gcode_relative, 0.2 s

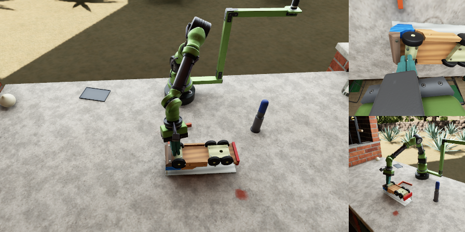R 466 -60 874, 25 6 -97, -22 98 0, 6. Camera 1060 -115 1685, -70 6 -71, 7 100 1

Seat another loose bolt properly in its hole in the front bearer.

G91 G1 X0.0 Y0.0 Z0.6 A0.0 B0.0 C0.0 S0.3
